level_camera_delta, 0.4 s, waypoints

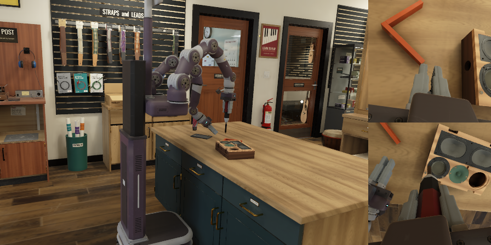R 294 290 1928, -2 100 0, 67 1 -74, 31. L 234 459 2031, 73 68 6, 19 -12 -97, 9. Base. Camera 554, 1 19 98, 100 -3 0

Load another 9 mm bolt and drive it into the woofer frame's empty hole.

R527507453500514499469 L488520579475456535510 B500500500
